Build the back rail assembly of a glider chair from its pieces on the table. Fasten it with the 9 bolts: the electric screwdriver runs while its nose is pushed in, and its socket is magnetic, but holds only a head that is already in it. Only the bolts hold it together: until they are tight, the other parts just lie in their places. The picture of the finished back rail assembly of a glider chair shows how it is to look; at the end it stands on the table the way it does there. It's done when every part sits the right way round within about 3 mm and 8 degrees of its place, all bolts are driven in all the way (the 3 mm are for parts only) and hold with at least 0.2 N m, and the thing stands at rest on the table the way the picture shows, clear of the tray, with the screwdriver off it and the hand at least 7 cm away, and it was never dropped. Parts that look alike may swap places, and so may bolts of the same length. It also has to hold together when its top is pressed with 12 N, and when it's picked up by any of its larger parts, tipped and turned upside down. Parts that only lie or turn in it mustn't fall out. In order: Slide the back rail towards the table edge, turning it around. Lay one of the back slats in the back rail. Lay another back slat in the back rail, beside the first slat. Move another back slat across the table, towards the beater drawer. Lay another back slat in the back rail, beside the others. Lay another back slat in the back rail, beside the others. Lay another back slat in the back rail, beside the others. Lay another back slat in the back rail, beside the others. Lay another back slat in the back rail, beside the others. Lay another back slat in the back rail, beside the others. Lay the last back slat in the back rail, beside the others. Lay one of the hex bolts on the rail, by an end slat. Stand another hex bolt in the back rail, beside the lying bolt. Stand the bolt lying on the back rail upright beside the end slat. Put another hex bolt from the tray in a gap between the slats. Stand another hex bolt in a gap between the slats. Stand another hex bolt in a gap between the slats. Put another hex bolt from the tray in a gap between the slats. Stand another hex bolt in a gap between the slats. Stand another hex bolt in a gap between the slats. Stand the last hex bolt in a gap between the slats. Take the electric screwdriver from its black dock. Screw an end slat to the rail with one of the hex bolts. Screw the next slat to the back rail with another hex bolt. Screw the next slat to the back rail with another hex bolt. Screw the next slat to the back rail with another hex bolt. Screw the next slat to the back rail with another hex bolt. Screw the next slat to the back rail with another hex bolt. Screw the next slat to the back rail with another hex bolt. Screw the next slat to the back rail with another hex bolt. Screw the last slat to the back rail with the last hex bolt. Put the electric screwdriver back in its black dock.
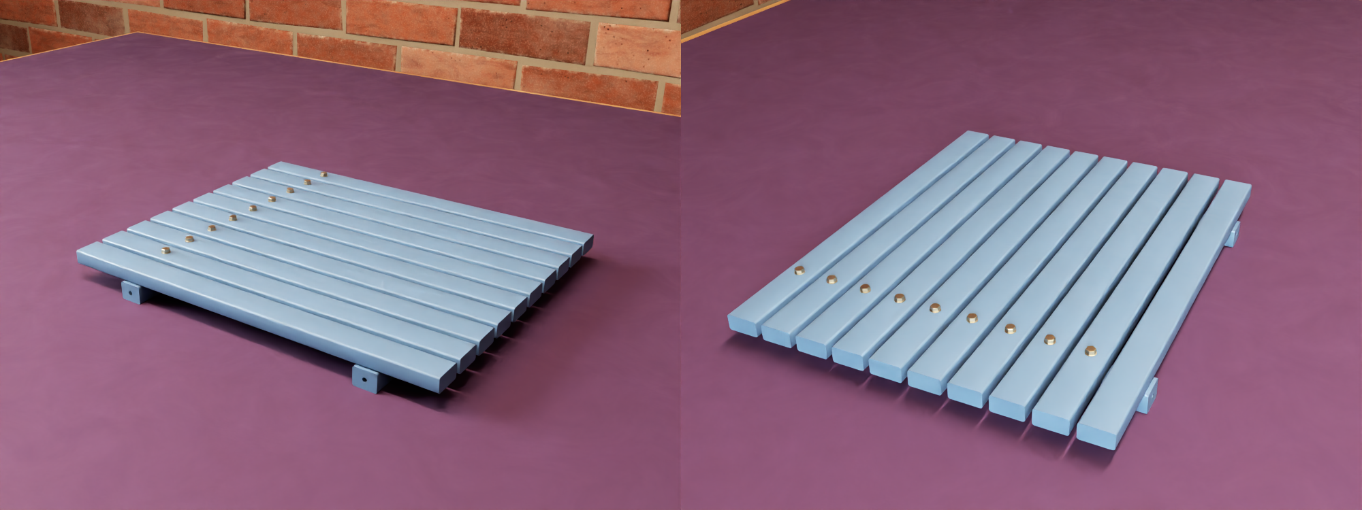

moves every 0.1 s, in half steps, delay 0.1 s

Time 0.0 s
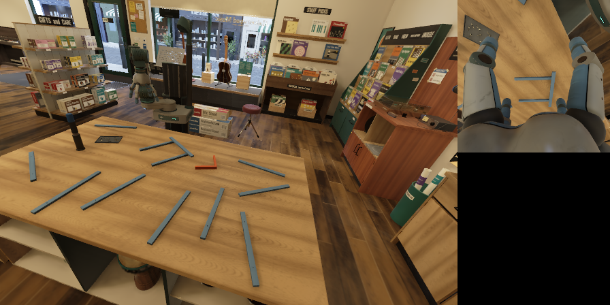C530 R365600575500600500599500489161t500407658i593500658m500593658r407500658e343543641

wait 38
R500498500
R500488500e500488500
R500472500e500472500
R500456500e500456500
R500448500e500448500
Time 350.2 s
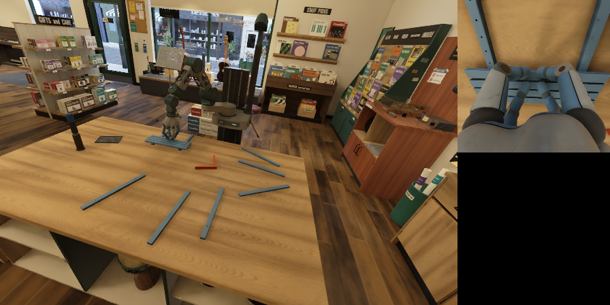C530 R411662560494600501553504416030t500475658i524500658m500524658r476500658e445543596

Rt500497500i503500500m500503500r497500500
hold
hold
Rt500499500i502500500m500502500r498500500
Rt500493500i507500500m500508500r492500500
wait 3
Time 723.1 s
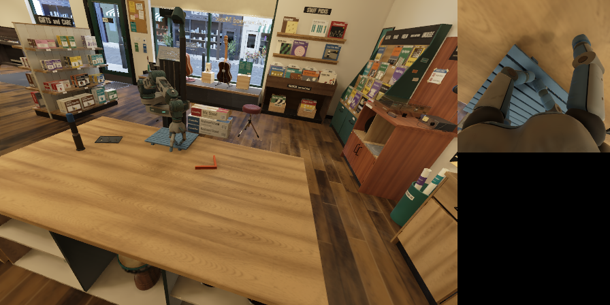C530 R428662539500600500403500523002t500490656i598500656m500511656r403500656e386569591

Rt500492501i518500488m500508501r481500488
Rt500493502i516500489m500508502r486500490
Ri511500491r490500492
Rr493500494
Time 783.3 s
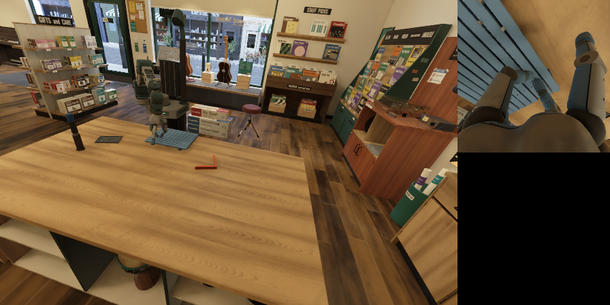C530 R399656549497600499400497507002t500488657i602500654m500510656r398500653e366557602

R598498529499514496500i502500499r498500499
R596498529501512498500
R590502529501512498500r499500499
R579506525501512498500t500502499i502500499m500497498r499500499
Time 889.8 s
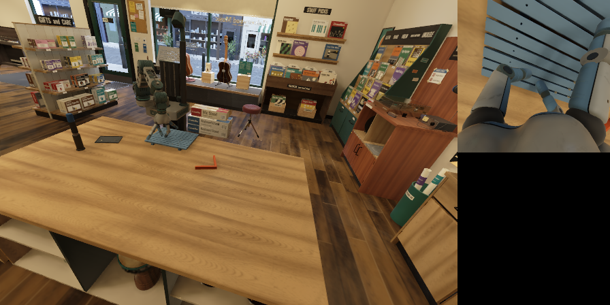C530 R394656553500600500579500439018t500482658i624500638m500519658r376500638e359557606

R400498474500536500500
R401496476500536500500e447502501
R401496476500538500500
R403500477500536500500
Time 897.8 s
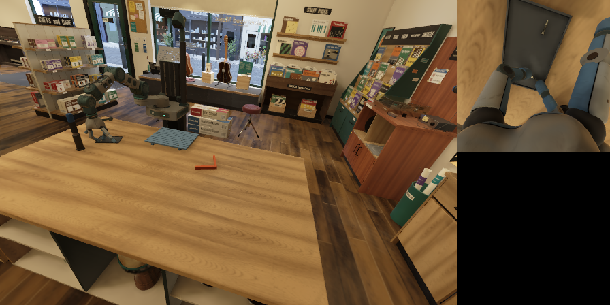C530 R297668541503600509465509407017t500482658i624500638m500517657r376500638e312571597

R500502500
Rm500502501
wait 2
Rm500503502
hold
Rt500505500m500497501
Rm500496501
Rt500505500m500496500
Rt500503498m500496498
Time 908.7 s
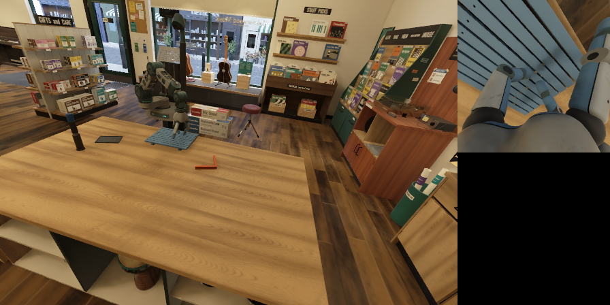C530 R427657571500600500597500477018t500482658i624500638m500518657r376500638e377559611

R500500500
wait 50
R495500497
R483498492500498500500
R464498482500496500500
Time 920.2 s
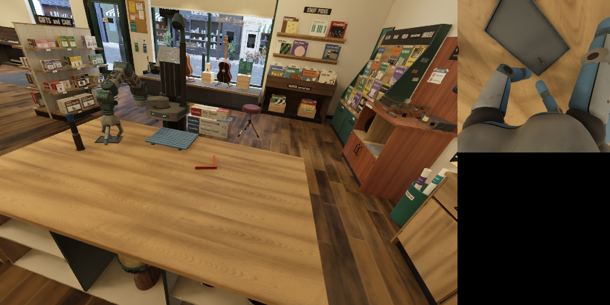C530 R321661539500600500599500512018t500482658i624500638m500518657r376500638e324563603

R493506512499504504500
R491510523500508508500
R488518532499510513500
R491522531499508513500
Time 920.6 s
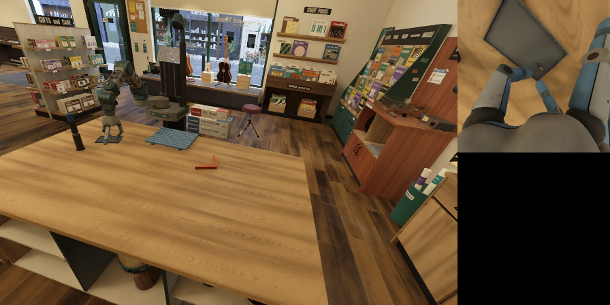C530 R320662543495600500600505508018t500482658i624500638m500518657r376500638e325562605

R492520518500506508500
R496516507
R499512502
R500506500
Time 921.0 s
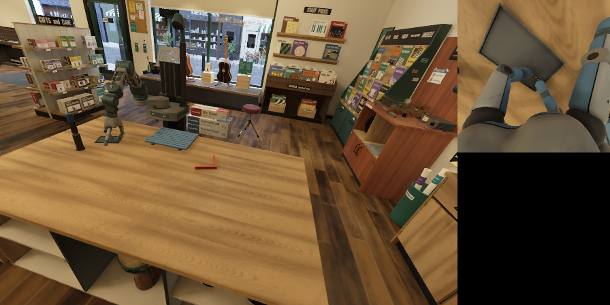C530 R318666546490600500599510504018t500482658i624500638m500518657r376500638e326561606

hold
hold
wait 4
R500504502
R500508502
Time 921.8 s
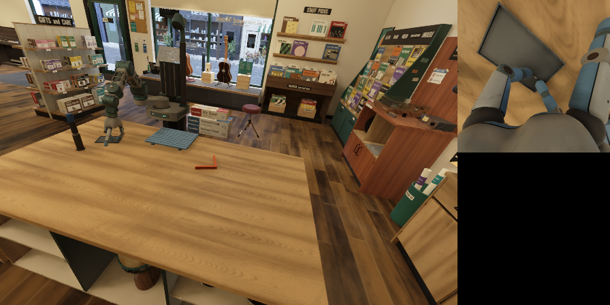C530 R318667546490600500599510504018t500482658i624500638m500518657r376500638e326562606

R500508502
R500504500
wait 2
Rm500502501
hold
Rm500502502
Rm500503502
hold
R500502500
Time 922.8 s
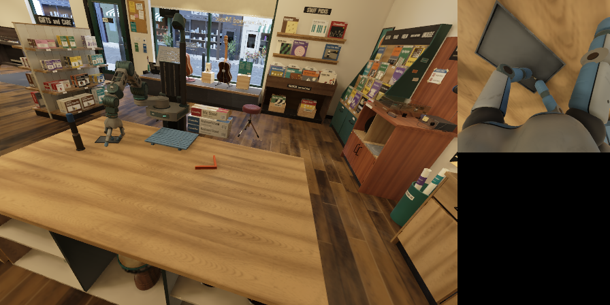C530 R318668546491600500599509505017t500482658i624500638m500517657r376500638e326562606

Rt500506500m500497501
Rm500496501
Rm500495500
Rt500503498m500495498
Rt500505497i497500503m500493496r503500502
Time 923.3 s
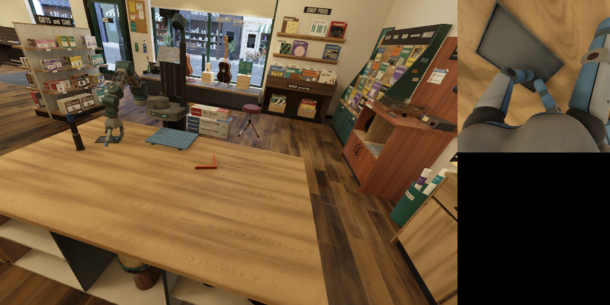C530 R319668546491600500599509504007t500487658i624500638m500513657r376500638e326562606

Rt500505497i494500505m500493496r505500505
R499502502t500505498i493500506m500493496r507500506
Ri493500506m500492496r507500505
Rt500505498i493500505m500491495r507500505
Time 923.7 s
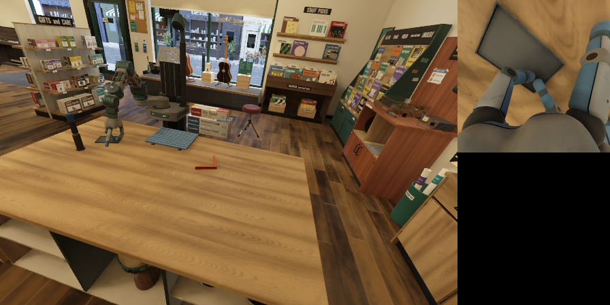C530 R318668547490600500599510504003t500490656i618500643m500511656r382500643e326562606

Rt500506497i493500505m500490494r507500505
Ri493500505m500490495r507500505
Rt500505497i493500505r507500505
Ri493500505r507500504
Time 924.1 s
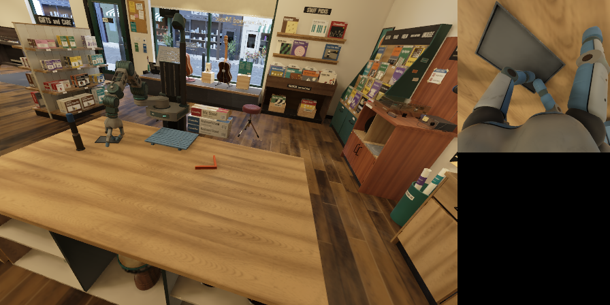C530 R318668547490600500599510504002t500490656i609500650m500511656r391500650e326562606

Rt500505498i496500502m500491495r507500504
Ri500500499r506500503
Ri501500499r506500503
Rt500504498i496500502m500491496r505500502
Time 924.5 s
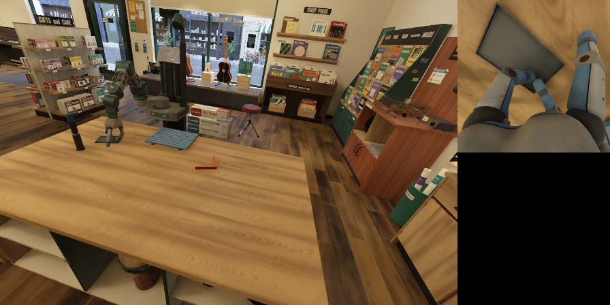C530 R318668547490600500599510504002t500490656i606500652m500512656r398500654e326562606

Ri494500503m500492496r504500502
Rt500503498m500493496
Ri496500502m500494497
Rt500502499i498500501r499500499
Rt500503499i499500500m500493497r498500499
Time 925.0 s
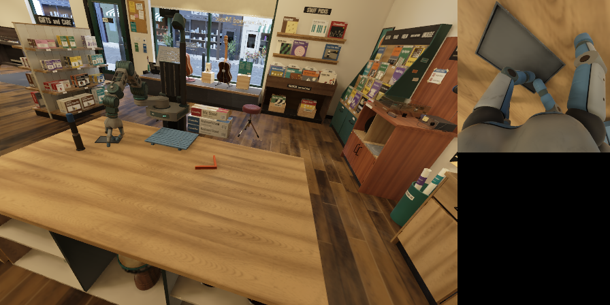C530 R318668547490600500599510504002t500490656i600500655m500512657r402500656e326562606

Ri499500500m500492496r499500500
Rm500493496
hold
R500502500t500502499i501500500m500494497
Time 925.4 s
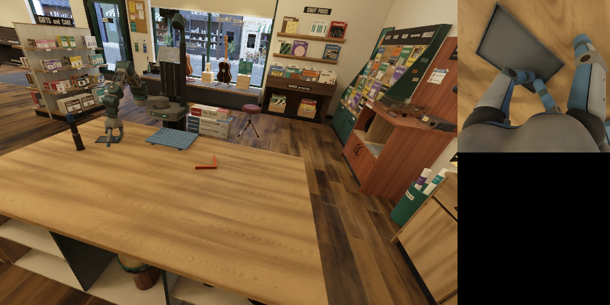C530 R318668547490600500599510504002t500490656i599500655m500511657r401500655e326562606

R500498500i502500499m500495497r498500499
R500492500i503500499r497500498e498502509
R500480500i503500499r497500498
R504468499m500495497
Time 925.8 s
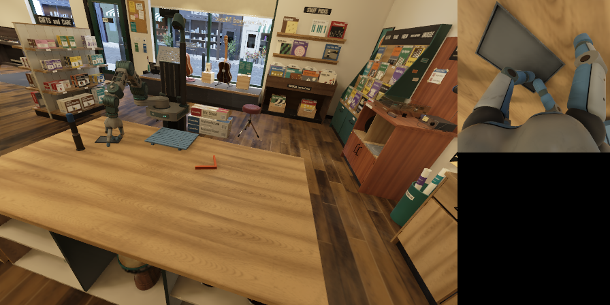C530 R318667547490600500599510504003t500490656i601500654m500511656r399500654e326562607

R514458498t500503498m500494497
R530458503500502500500t500504498i498500500r501500501
R557468506500504498500i498500501m500493497r503500501
R582480506500506498500t500505498i497500501m500492496r503500502
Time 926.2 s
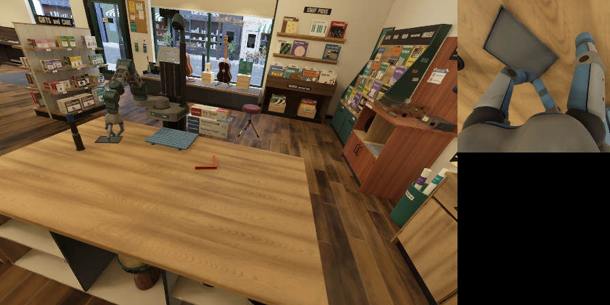C530 R321659547490600500599510504003t500490656i602500654m500511656r398500654e327559610

R599490508500506498500i497500501r503500501
R606494510500506498500t500504498i497500501m500493497r502500501
R605496516501506498500m500494497
R604498519501508498500t500503498i501500500m500495497r499500500
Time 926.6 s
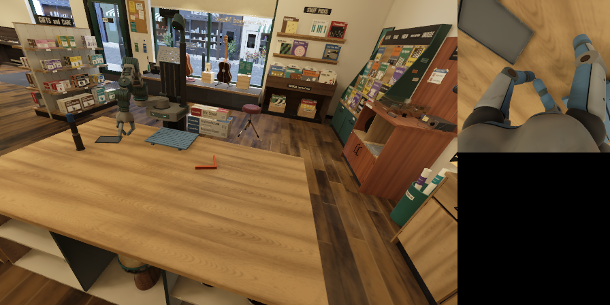C530 R341656548492600499600508499002t500490657i598500655m500511656r402500655e336556611

R602498521501508496500t500502499i503500499m500496498r497500499
R603498523499506496500i505500498r495500498
R603500523499506496500i505500498r495500497e540504504
R603502525501506498500i504500498
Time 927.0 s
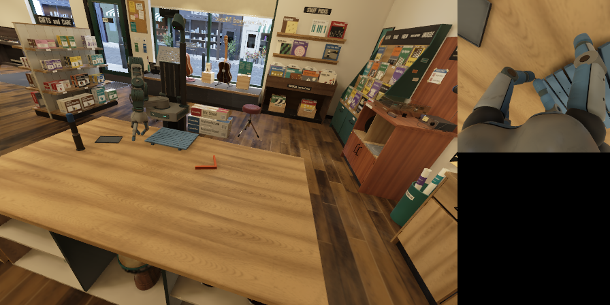C530 R366656553494600499600506493002t500489657i601500654m500511656r398500654e348555612

R600500528501508498500
R601500530499508496500r498500499
R598500535499506496500i501500499
R596498535501506496500i502500499r498500499
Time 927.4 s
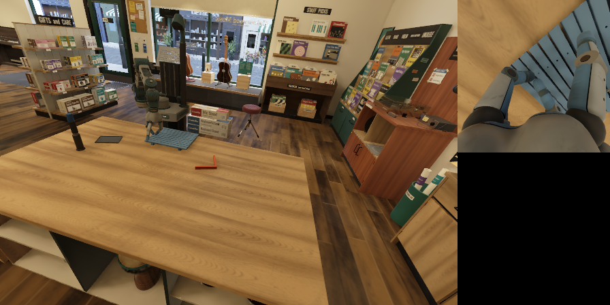C530 R388656560496600499599504487002t500489657i604500653m500511656r395500652e357555612

R598496535501506496500
R599498539501506496500i502500499m500497498
R598500543500508498500r499500499
R594500544500508498500
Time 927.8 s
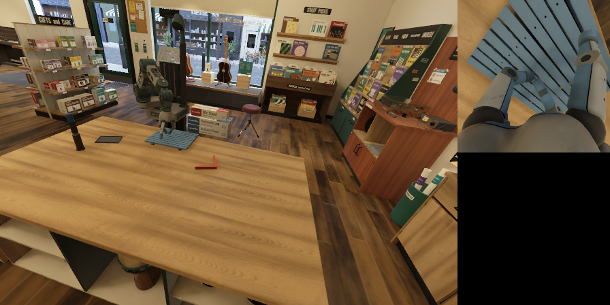C530 R409655568498600500598502482002t500489657i606500651m500511656r394500651e368556613

R585498542501506496500m500496498
R569500536501504496500t500503498i499500500m500495497r501500501
R548502525i498500501r503500502
R529504515500502500500i496500502m500494497r504500502e513510503
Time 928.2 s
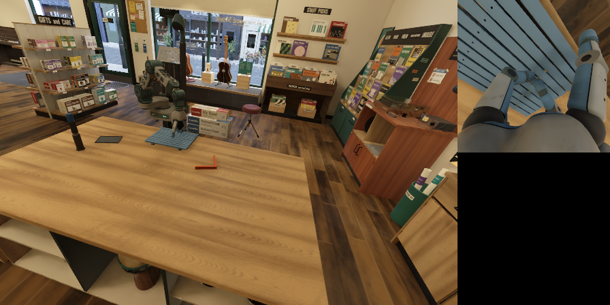C530 R426656576500600500598500478002t500489656i606500651m500511656r394500651e376557614

Rt500505498i495500503m500493497r505500502
Rt500506497i495500503m500491495r505500502
Ri495500502r504500502
Rt500505498m500492496r503500502
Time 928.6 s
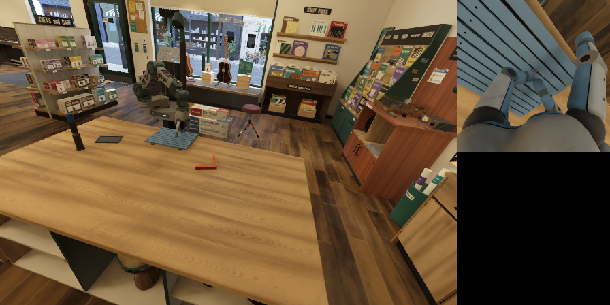C530 R428656577499600500597501477002t500490656i602500654m500511656r399500654e377558614

R498498500500500498500t500504498i497500501m500493496
R500500500
Rm500494497
Rt500503498i501500500
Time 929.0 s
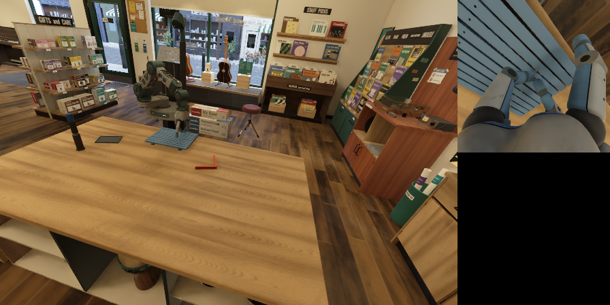C530 R429656577500600500597500477002t500490657i598500655m500511656r402500656e376558615

Rr499500499
Ri502500499m500495497r498500499
Rt500504498m500494497
R501504506i500500499m500493497r499500500
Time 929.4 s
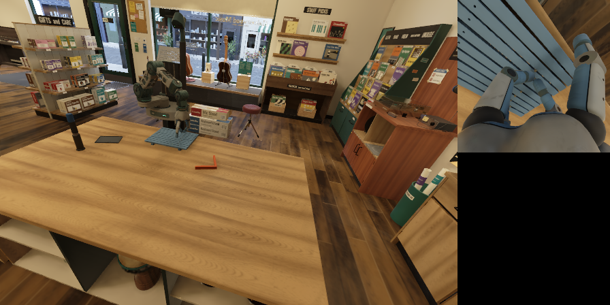C530 R429656577500600500597500477002t500489656i599500655m500511656r401500655e376558615

R506510515t500505498i499500501m500493496r501500501
R512516524r502500501
R516518531t500504498i499500501m500493496r502500501
R513520528m500494497
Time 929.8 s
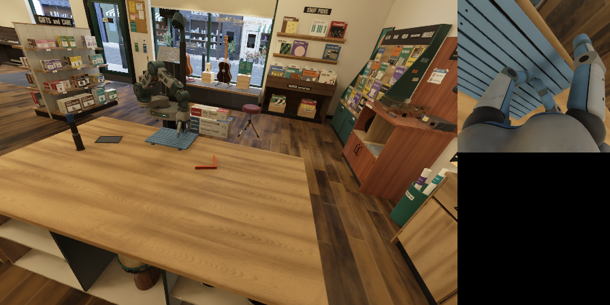C530 R431659582500600500597500477002t500490657i599500655m500511656r402500656e378558616

R509518518
R504514509t500503498i501500499m500495497r499500499
R501510504i502500499r498500499
hold
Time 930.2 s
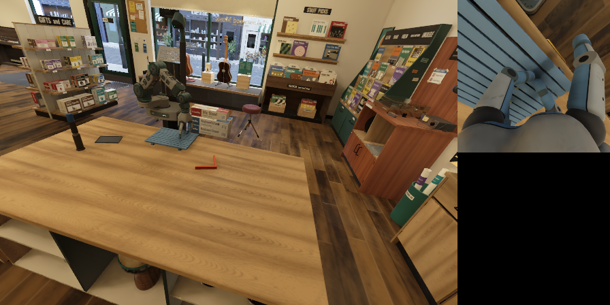C530 R432662584500600500597500477002t500490656i599500655m500511656r401500655e380559616

Rt500504498m500493496
Rt500505497i499500500m500490495r501500500
Rt500506497i498500501
Rr502500501
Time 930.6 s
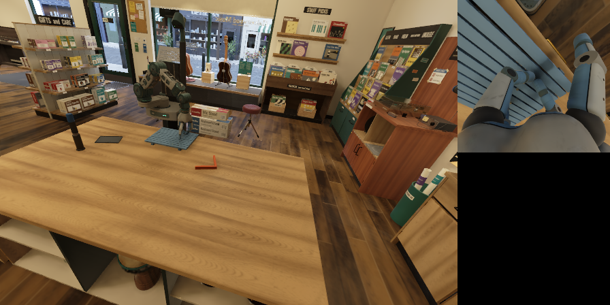C530 R432662584500600500597500477002t500490656i599500655m500511656r401500655e379559616

Rm500489494
hold
Rt500505498i499500500m500490495
R500500498
